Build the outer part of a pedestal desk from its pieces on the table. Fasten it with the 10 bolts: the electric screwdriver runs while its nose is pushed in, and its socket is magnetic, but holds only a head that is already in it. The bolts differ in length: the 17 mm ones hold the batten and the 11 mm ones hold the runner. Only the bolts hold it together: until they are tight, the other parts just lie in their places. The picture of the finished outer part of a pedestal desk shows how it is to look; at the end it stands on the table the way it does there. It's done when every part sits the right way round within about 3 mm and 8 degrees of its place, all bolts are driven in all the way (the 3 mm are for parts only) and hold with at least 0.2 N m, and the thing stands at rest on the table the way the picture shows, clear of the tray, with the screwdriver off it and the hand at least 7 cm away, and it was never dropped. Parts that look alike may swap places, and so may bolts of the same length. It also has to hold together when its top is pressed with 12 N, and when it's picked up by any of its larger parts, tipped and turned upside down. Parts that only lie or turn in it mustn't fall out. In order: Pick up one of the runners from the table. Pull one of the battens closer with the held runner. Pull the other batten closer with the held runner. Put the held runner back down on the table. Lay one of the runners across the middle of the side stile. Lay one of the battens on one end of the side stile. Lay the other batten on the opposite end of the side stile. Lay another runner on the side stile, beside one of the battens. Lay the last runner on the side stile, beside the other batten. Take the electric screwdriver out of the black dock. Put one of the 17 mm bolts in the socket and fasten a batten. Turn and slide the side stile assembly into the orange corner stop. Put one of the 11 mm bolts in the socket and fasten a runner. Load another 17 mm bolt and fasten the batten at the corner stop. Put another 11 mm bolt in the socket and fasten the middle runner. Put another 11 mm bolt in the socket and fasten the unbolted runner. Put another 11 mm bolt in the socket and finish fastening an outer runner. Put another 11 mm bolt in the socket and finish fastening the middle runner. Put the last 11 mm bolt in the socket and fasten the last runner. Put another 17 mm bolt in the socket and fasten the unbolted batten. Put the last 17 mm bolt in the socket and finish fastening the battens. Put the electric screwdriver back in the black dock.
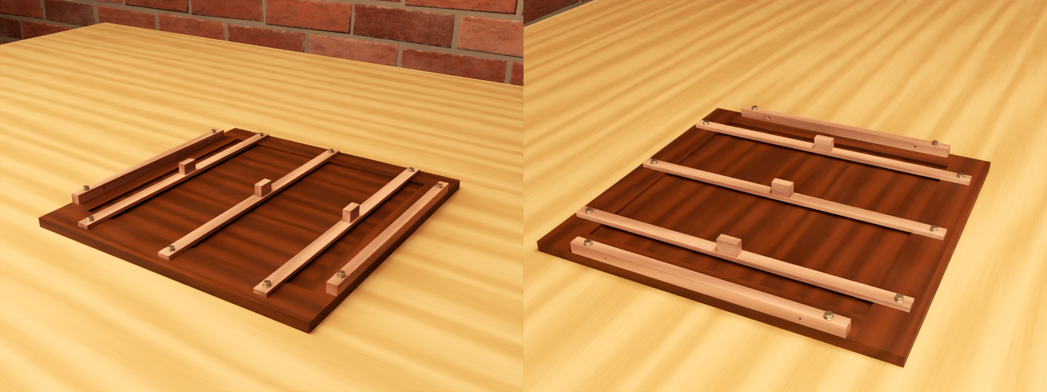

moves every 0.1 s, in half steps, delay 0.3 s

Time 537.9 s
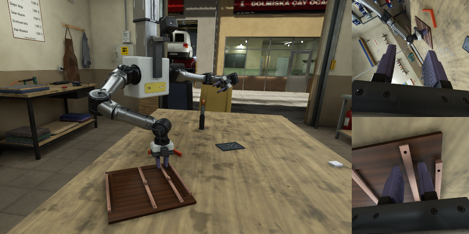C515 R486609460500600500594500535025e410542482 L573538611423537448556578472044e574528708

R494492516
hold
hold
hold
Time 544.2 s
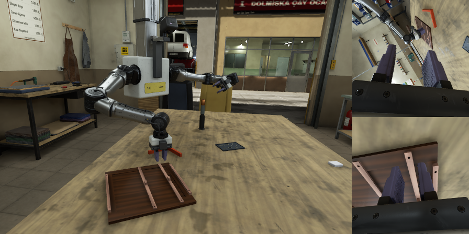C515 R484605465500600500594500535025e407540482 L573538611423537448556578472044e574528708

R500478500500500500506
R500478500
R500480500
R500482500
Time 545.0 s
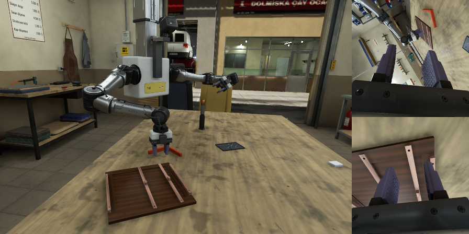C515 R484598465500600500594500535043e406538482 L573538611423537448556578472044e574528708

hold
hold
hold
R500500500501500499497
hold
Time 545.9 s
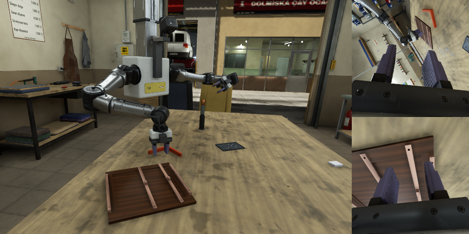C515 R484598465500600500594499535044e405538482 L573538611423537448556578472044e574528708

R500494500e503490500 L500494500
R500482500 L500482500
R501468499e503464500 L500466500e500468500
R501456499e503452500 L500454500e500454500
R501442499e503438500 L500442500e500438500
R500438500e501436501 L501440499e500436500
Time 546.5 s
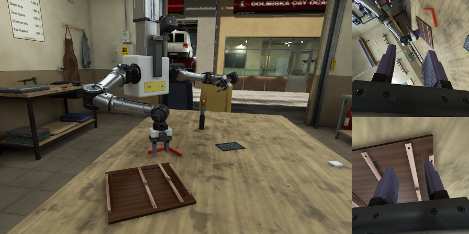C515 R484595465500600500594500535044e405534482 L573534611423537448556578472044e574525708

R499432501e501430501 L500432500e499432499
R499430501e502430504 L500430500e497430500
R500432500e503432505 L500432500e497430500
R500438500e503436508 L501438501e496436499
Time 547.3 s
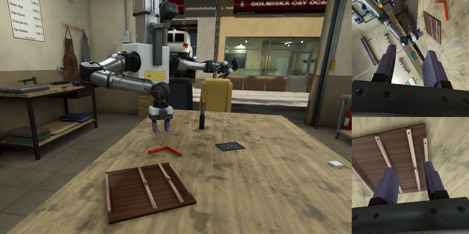C515 R484568465500600500594499535044e405508480 L573508611423537448556578472044e575498708

Re503494508 L500496500
Le496504499
hold
hold
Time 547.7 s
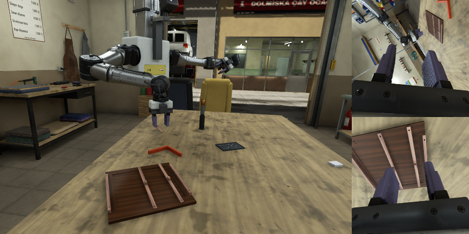C515 R484564464500600500594500535044e406503481 L573504611423537448556578473044e574493708

hold
hold
hold
hold
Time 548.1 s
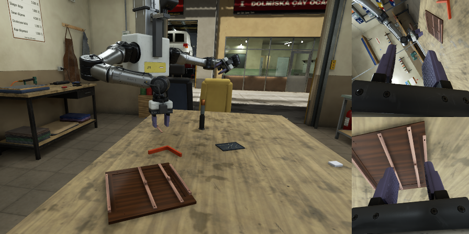C515 R484564464500600500594499535044e406503482 L573504610423537448556578472044e574494708

R500500503499498501500
R499502510499494501500
R500506521500488500500
R498512536500476500500
R496516553500464500500
R494522573500452500500
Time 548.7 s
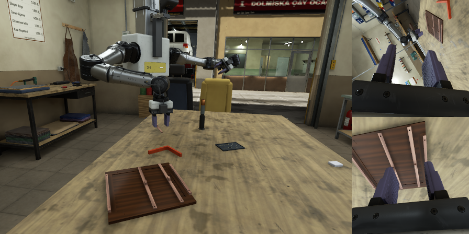C515 R484565466500600500593500537044e405503482 L573504610423537448556578472044e574494708

R493526587501444501500
R492528597501438501500
R492528600500436500500
R493528598500436500500
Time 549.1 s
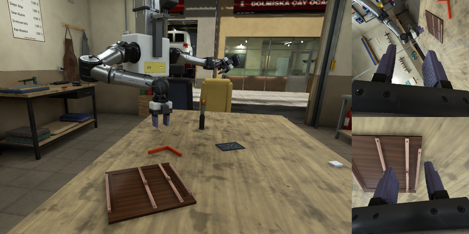C515 R483568478500600500579500562044e404505483 L573504610423537448556578472044e574494708

R492528597500436500500
R495528599501436501500
R496528601501436501500
R498530602500436500500e536528502
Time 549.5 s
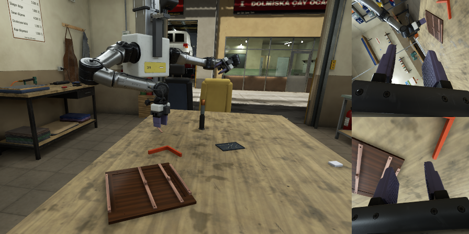C515 R482574498500600499543501590044e404509484 L573504610423537448556578472044e574494708

R498530602501436499500
R496528601500436500500
R495528599500434500500
R495530599501434501500
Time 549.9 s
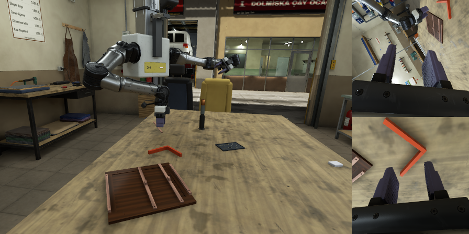C515 R481581519500600499498501600044e411515484 L573504611423537448556578472044e574495708

R495528599501436501500
R496528601500436500500
R495532605500436500500e573542530
R494532604500436500500
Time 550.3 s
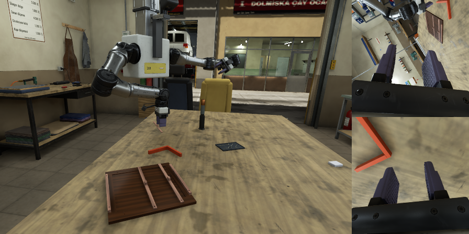C515 R480586539499600500453500588044e422523488 L573504611423537448556578472044e574495708

R493528601500436500500
R493526601500436500500
R492526600500436500500
R493528601501436501500
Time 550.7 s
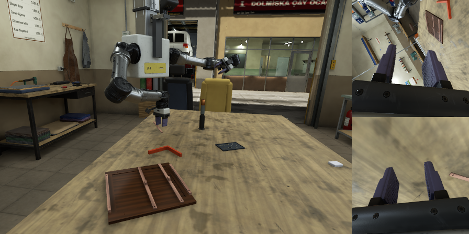C515 R479593560500600499418500558044e437532495 L573504610423537448556578472044e574495708

R495530599501436501500
R497532597500438500500
R497532588500442500500e572522569
R497530572500452500500
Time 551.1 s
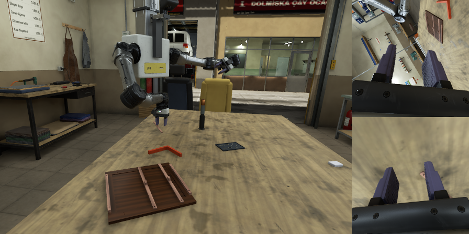C515 R477599581500600500401500515044e453540507 L573504610423537448556578472044e574495708

R499526552500464500500
R499522531501476501500 L500500500
R497516516501486501500
R499508504
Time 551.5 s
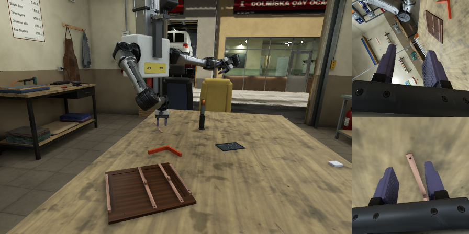C515 R477605598500600499403500477044e465545520 L573504611423537448556578472044e574495708

hold
hold
R500500500
hold
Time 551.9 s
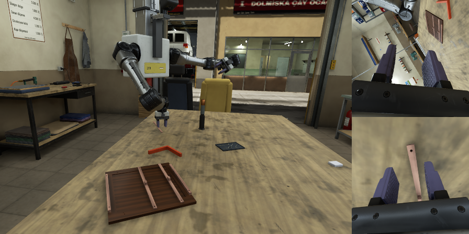C515 R477608601499600500405499468044e467545522 L573504611423537448556578472044e574495708

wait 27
R499504501500500500497
R496510504
R492516506500502500500
R486524509500502500497
R486524509500502500500
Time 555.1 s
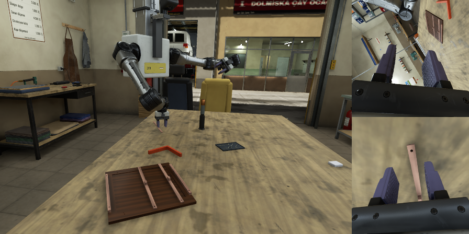C515 R477608601499600500405499468042e466546523 L573504611423537448556578472044e574495708

R491518508500502500497
R497510503
R499504501501500499497
hold
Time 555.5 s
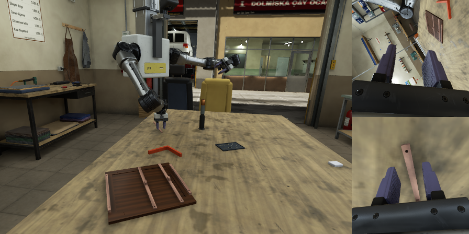C515 R475613603499600500405499470035e464549525 L573504611423537448556578472044e574495708

R500500500500500500497
R500500500
hold
R500500500
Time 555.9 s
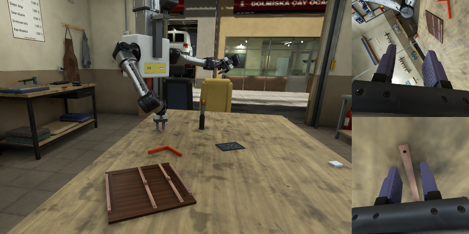C515 R474614603500600500405500470029e464549525 L573504611423537448556578472044e574495708

R500504500
R500506500
R500508500500500500503
R501508499
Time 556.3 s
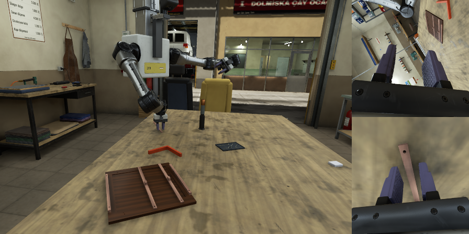C515 R474614603500600500405500470029e464549525 L573504611423537448556578472044e574495708

R501508499
R500506500
R500506500500500500503
R501506501500500500503
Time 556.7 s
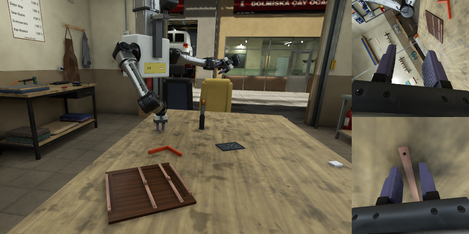C515 R474616603500600500405500470029e464549525 L573504611423537448556578472044e574495708

R503506500500500500503
R500506500500500500497
R500500500
hold
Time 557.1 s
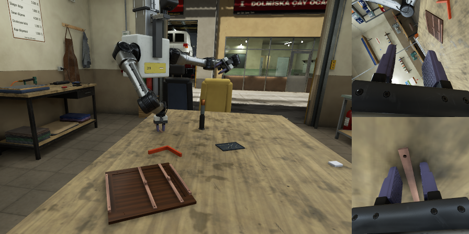C515 R475617603500600500405500470032e464550526 L573504610423537448556578472044e574495708

hold
hold
hold
hold
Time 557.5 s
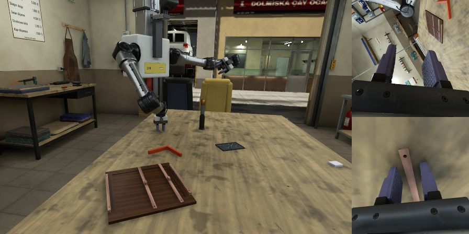C515 R475617603500600500405500470029e464550525 L573504611423537448556578472044e574495708

hold
hold
R500502500500500500497
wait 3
R500502500500500500497
hold
R500502500500500500497
hold
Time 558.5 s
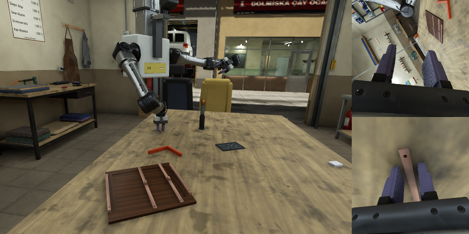C515 R475617603500600500405500470023e463550525 L573504611423537448556578472044e574495708

R500502500500500500497
hold
R500502500500500500497
hold
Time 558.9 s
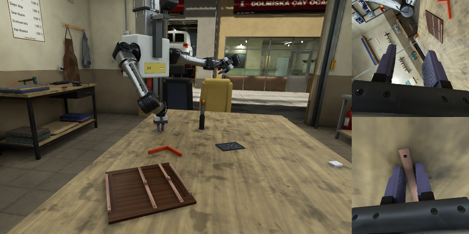C515 R475617603500600500405500470017e463550525 L573504611423537448556578472044e574495708

R500502500500500500497
hold
R500502500500500500497
hold
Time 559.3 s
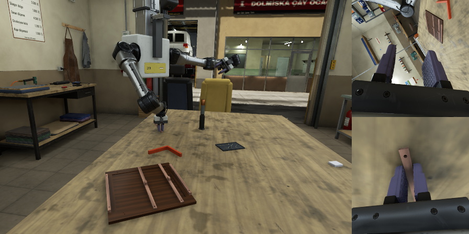C515 R475617603500600500405500470011e463550525 L573504611423537448556578472044e574495708

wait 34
R500496500
R500488497500502500500
R499476489500510500500
R497468476500518500500
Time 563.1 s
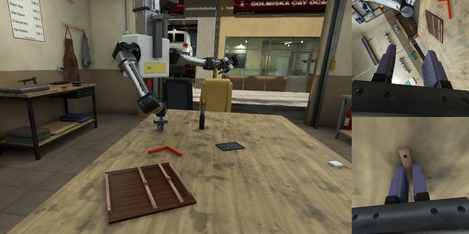C515 R475616603500600500405500470011e464550525 L573504611423537448556578472044e574495708

R492466458500528500500
R486470440500538500500
R482480420500548500500
R477490405500554500500
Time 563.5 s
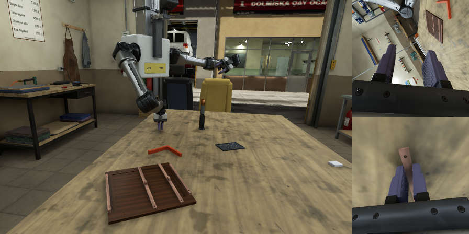C515 R474611599500600500402500482011e460548520 L573504611423537448556578472044e574495708

R474496397499556501500
R474498394499558501500
R475498392500558500500e400456438
R476498391500558500500
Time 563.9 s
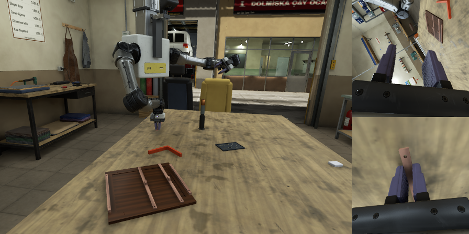C515 R469607580500600500402500518011e443543506 L573504611423537448556578472044e574495708

R477496394500558500500
R475498395500558500500
R474496397499558499500
R474496394499558499500
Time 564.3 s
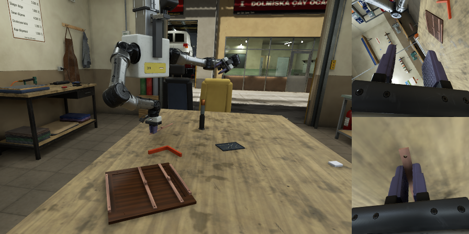C515 R464607558500600500418500557011e422534494 L573504611423537448556578472044e574495708

R474496394500558500500
R475496395500556500500e434446484
R478496395500556500500
R482496393500558500500
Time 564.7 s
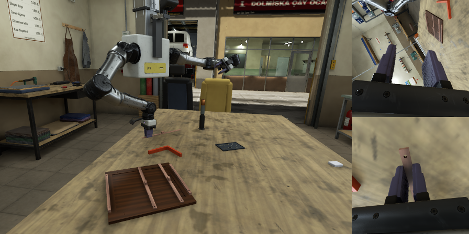C515 R459606537500600500448500586011e403523489 L573504611423537448556578472044e574495708

R479498394500558500500
R478500395500558500500
R474500397499558499500
R474498397499558499500
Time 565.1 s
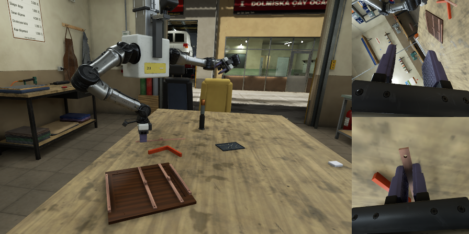C515 R454605515500600500487500599011e392514488 L573504611423537448556578472044e574495708

R474496397499558501500
R477496397500558500500
R478496395500558500500e491480498
R477496394500558500500
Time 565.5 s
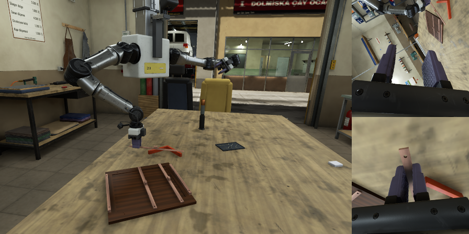C515 R449605494500600500529500596011e385508488 L573504611423537448556578472044e574495708

R479496391500558500500
R477498394500558500500
R477500399499556499500
R477504408497552500500
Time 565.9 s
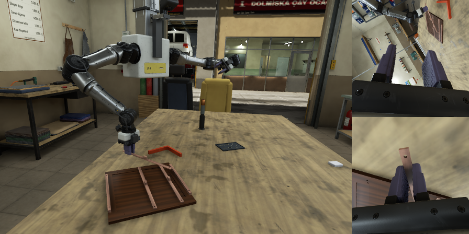C515 R444604472500600500566500575011e384505488 L573504611423537448556578472044e574495708

R480508423499544501500
R484512440500536500500
R488514462500524500500
R495514482500514500500
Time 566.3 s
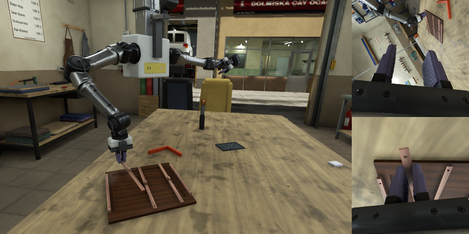C515 R440605453500600500589500546011e387507487 L573504611423537448556578472044e574495708

R498508493
hold
R500500500
hold
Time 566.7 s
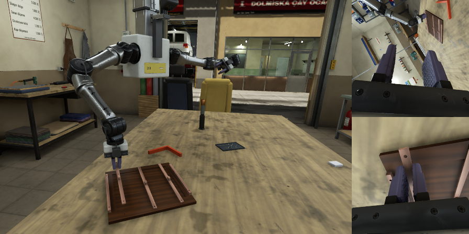C515 R438607447500600501594500535011e390510487 L573504611423537448556578472044e574495708

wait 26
R501500499
R502504494
R505506486
R509512478
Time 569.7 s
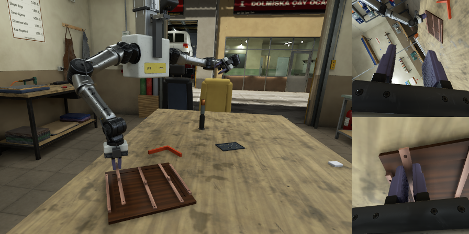C515 R438608447500600500594500535011e390510487 L573504611423537448556578472044e574495708

R510514474497500500500
R509514481
R505512488
hold
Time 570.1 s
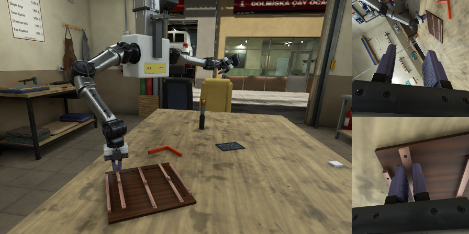C515 R440610443500600500594500535011e393512487 L573504611423537448556578472044e574495708

hold
hold
hold
hold
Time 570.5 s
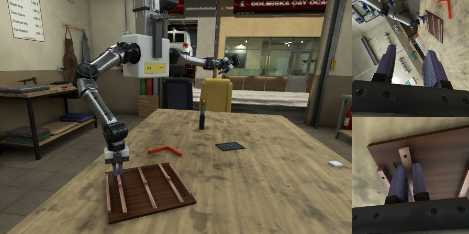C515 R440611442500600499594500535011e395514487 L573504611423537448556578472044e574495708

hold
R500502500
R500506500
R500508500
R501508501
R501506501e508498497
R500506500
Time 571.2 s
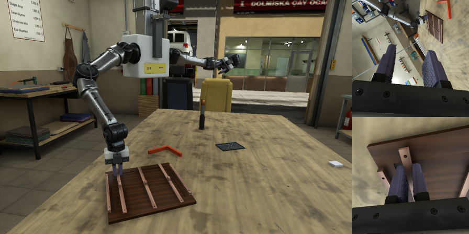C515 R440612442500600499594500535011e396514487 L573504611423537448556578472044e574495708

R500506500
R500508503
R500506503
R500500500
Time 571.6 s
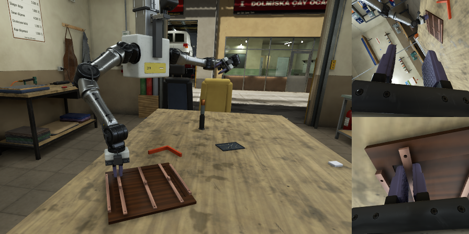C515 R440613442500600499594500535011e397514487 L573504611423537448556578472044e574495708

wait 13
R500498500
R500496500
hold
R500500500
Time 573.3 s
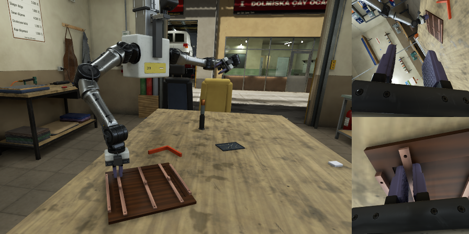C515 R440614442500600499594500535011e397515487 L573504611423537448556578472044e574495708

R500504500
hold
R500502500
hold
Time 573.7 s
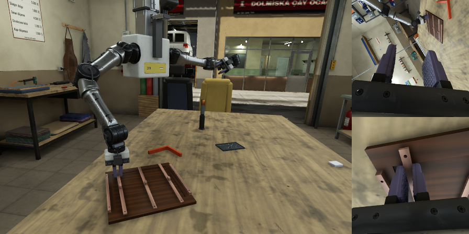C515 R440613442500600499594500535011e397515487 L573504611423537448556578472044e574495708

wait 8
R500500500500500500514
hold
hold
hold
hold
hold
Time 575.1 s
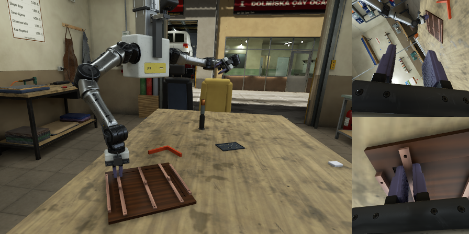C515 R440614442500600499594500535012e397515487 L573504611423537448556578472044e574495708

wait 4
R500498500
R500492500
R500484503
R498474506
